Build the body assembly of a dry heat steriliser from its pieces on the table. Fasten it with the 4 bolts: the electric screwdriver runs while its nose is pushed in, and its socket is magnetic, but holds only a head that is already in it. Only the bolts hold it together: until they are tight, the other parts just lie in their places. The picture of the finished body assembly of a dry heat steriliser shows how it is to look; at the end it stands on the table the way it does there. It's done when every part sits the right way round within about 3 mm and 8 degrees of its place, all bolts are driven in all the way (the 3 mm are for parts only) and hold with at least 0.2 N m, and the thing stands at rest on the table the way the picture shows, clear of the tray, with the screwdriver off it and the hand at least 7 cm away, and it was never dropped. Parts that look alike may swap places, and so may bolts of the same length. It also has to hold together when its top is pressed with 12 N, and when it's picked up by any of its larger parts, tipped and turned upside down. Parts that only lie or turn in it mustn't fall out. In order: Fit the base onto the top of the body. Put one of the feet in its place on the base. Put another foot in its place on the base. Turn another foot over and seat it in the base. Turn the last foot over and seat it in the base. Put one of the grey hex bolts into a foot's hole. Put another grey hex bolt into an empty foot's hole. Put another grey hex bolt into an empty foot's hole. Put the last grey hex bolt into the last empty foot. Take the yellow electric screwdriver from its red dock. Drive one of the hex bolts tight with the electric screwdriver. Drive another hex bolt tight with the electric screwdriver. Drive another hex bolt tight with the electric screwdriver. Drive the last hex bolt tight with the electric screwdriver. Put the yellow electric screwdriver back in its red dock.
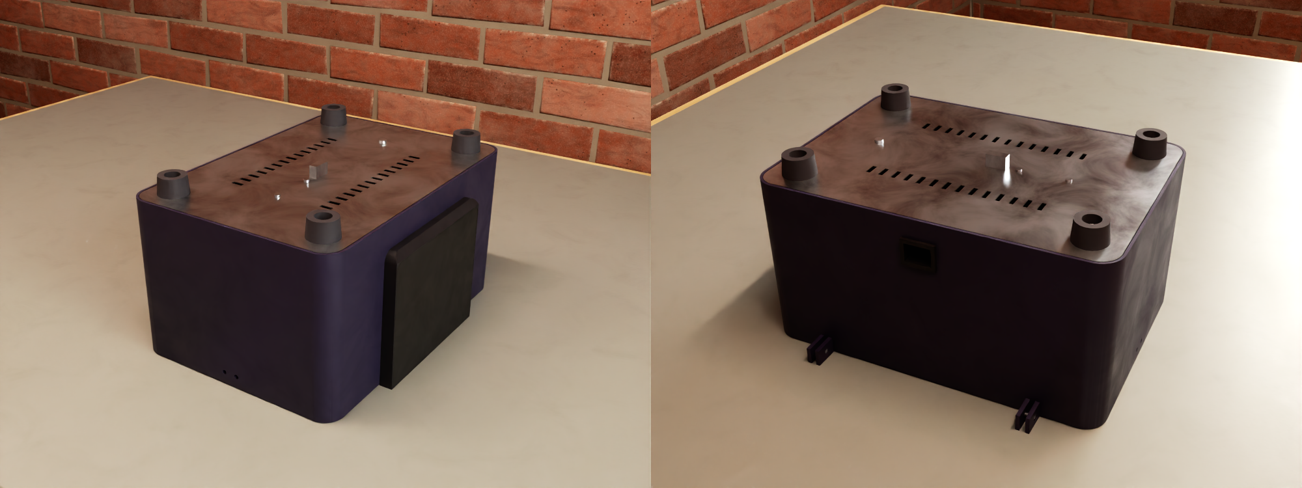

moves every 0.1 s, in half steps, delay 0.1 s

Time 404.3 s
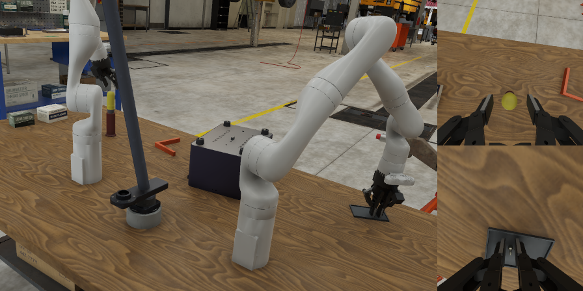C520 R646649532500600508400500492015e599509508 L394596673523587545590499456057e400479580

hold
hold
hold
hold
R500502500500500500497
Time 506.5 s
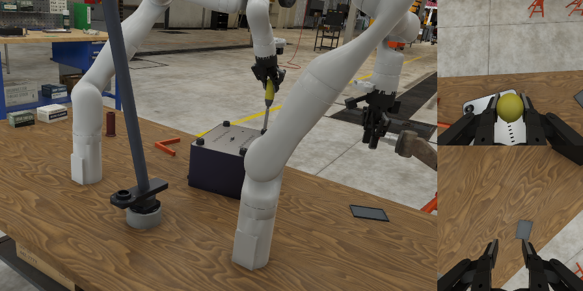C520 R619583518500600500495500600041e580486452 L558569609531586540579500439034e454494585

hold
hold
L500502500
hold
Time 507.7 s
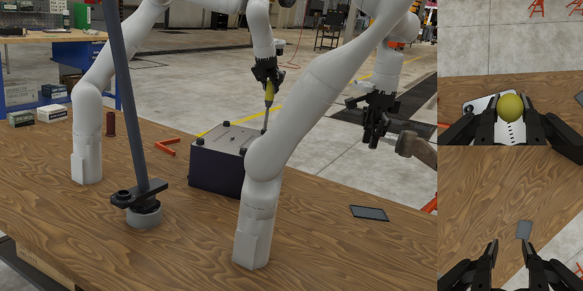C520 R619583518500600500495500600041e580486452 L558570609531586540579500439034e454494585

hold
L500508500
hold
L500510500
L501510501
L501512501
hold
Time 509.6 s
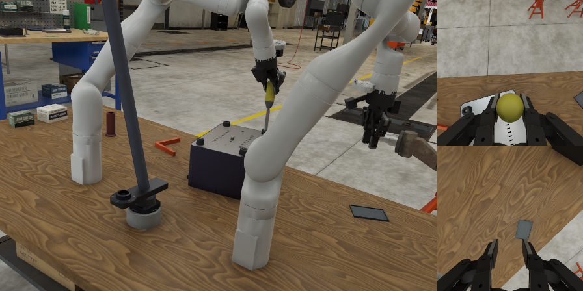C520 R619583518500600500495500600041e580486452 L558571609532586540579500439034e454494585

L500512500
hold
hold
L499512499
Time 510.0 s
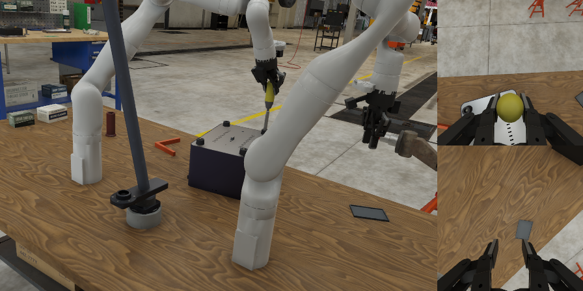C520 R619583518500600500495500600041e580486452 L558571609531586540579500439034e455494585

hold
hold
hold
L499512501
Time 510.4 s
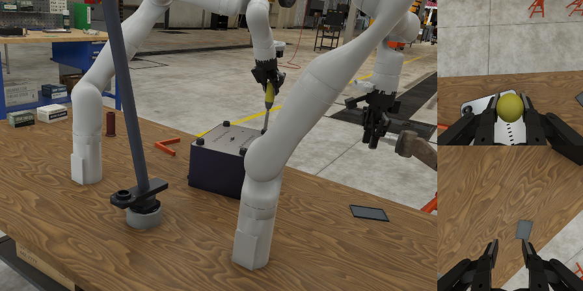C520 R619583518500600500495500600041e580486452 L558571609531586540579500439034e455494585

hold
hold
hold
hold
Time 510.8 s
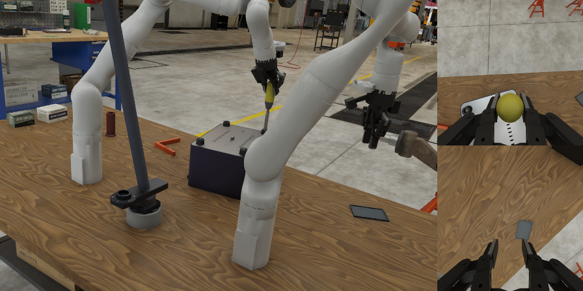C520 R619583518500600500495500600041e580486452 L558571609531586540579500439034e455494585

hold
hold
hold
hold
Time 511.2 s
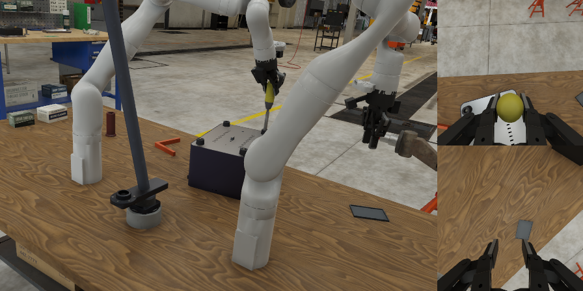C520 R619583518500600500495500600041e580486452 L558572609531586540579500439034e455494585

L499510499
hold
hold
hold
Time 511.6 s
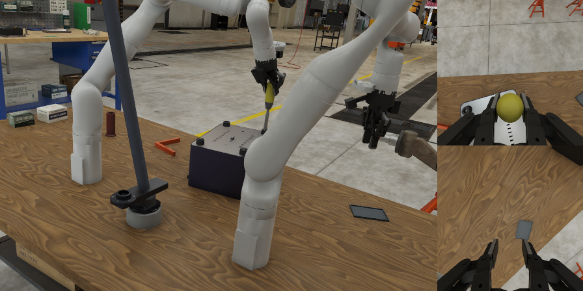C520 R619583518500600500495500600041e580486452 L558572609531586540579500439034e455494585

hold
L499512499
hold
hold
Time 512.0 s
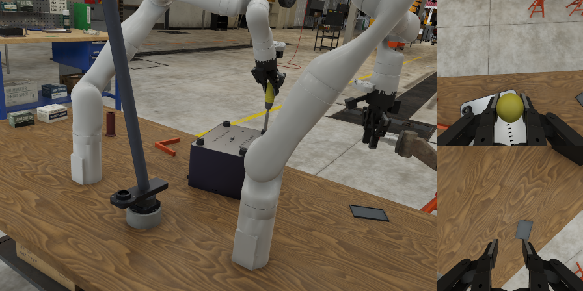C520 R619583518500600500495500600041e580486452 L558572609531586540579500439034e455494585

hold
hold
L499512499
hold
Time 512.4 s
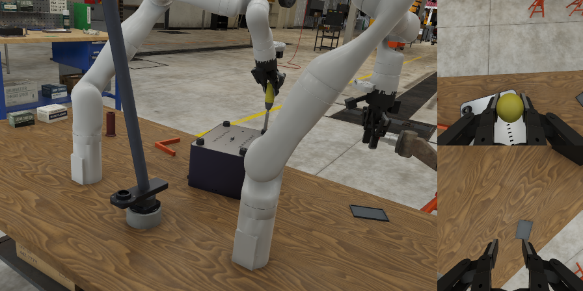C520 R619583518500600500495500600041e580486452 L558572609531586540579500439034e455494585

L500512500
L500512500
hold
L499514499
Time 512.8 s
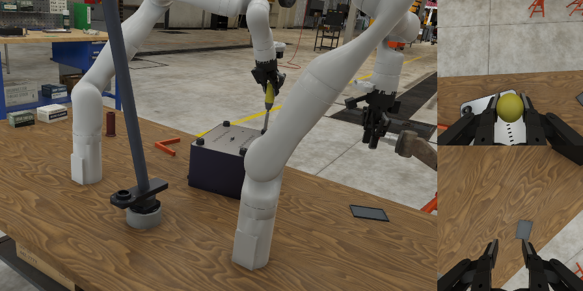C520 R619583518500600500495500600041e580486452 L558572609531586540579500439034e455494585

hold
hold
hold
L499514501
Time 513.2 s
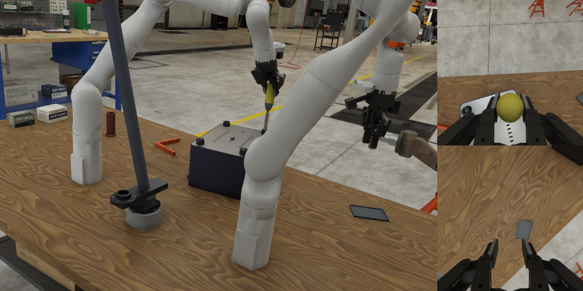C520 R619583518500600500495500600041e580486452 L558572609531586540579500439034e455494585

hold
hold
hold
hold
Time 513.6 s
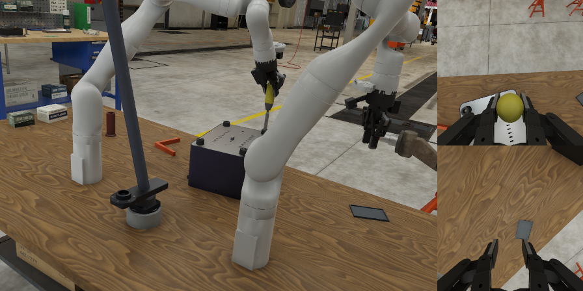C520 R619583518500600500495500600041e580486452 L558573609531586540579500439034e455494585

hold
L499514501
hold
hold
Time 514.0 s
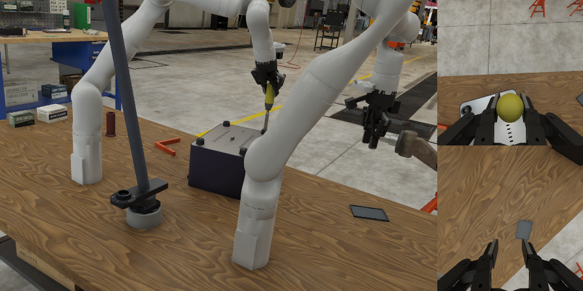C520 R619583518500600500495500600041e580486452 L558573609531586540580500440034e455495585

L499514499
hold
L499516499
hold
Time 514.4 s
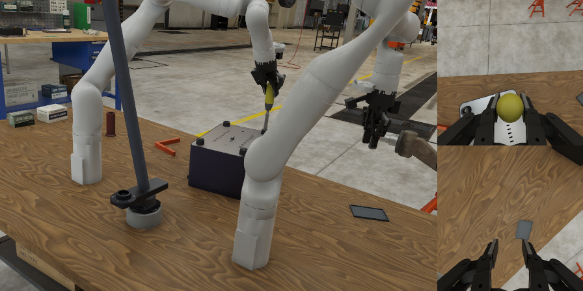C520 R619583518500600500495500600041e580486452 L558573609531586540579500439034e455494585

hold
hold
hold
L500516500
hold
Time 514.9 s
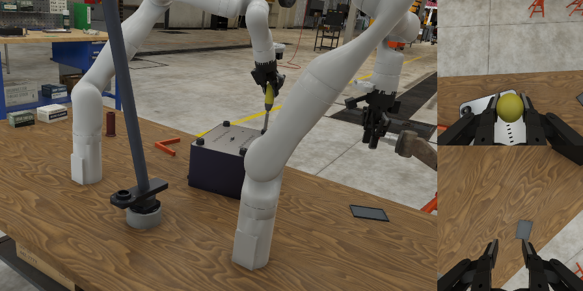C520 R619583518500600500495500600041e580486452 L558573609531586540579500439034e455494585

L500518500
hold
hold
hold
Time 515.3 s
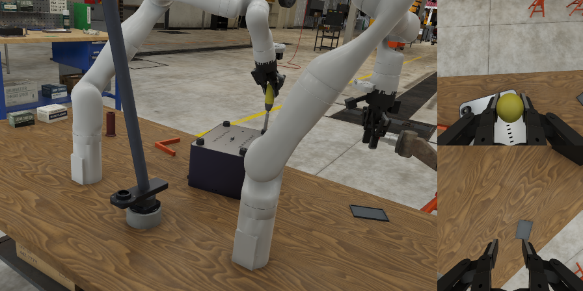C520 R619583518500600500495500600041e580486452 L558573609531586540579500439034e455494585

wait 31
L499516499
L497510500
L497500500
L499484501
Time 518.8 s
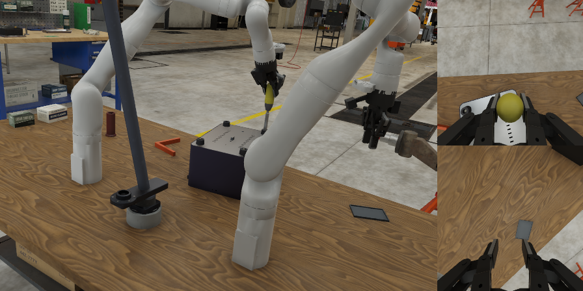C520 R619583518500600500495500600041e580486452 L558572609532586540579500439034e455494585

L499468499
L495446493
L495432482500504500500
L488450468500506500500
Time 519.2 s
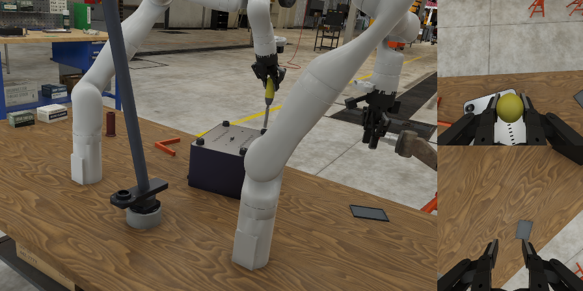C520 R619583518500600500495500600041e580486452 L557563607531586540578500438034e453493583

L481476452499510501500
L471482427499514499500
L464492414499514499500e456472480
L460504409500516500500
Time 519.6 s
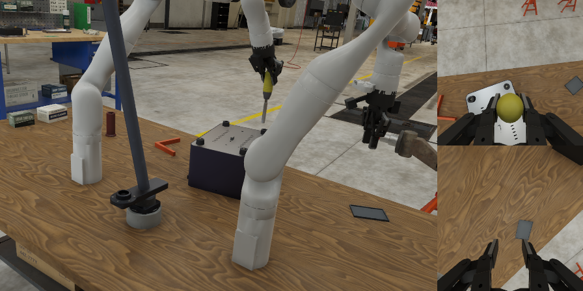C520 R619583518500600500495500600041e580487452 L552560594535587536573499431034e446488580

L460502409499518501500
L462500405499518501500
L463504403500518500500
L464506404500518500500
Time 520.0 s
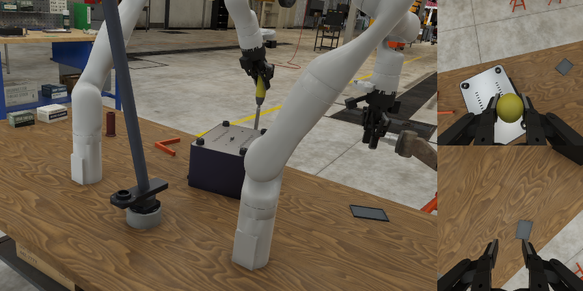C520 R619583518500600500495500600041e580487452 L543561574539587531563500423034e438484574

L466506409500516500500
L466508414500516500500
L470512425500514500500
L477512442500510500500
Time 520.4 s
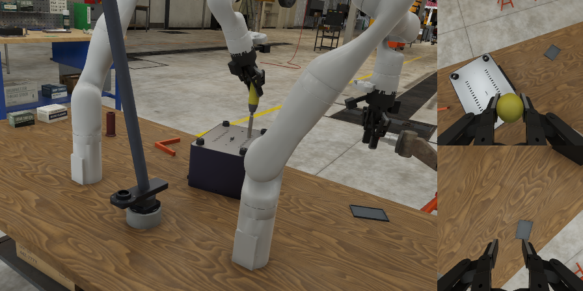C520 R619583518500600500495500600041e580487452 L536563556543586527554500416034e432481570

L483514459500506500500
L492510479
L497508492
hold
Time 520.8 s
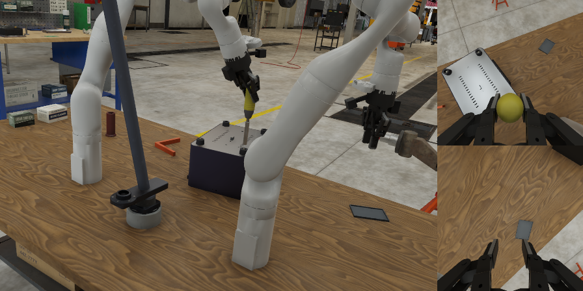C520 R619583518500600500495500600041e580487452 L534566551544586526552500414034e432481568

hold
L499498501500502500500
hold
hold
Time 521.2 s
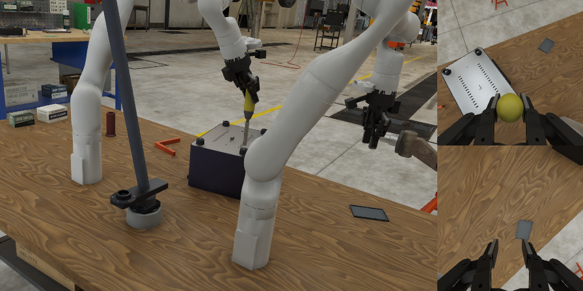C520 R619583518500600500495500600041e580486452 L534566551544586526551500414034e432481569

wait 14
L500502500
L500508500
L499512501
L499514501e505502507
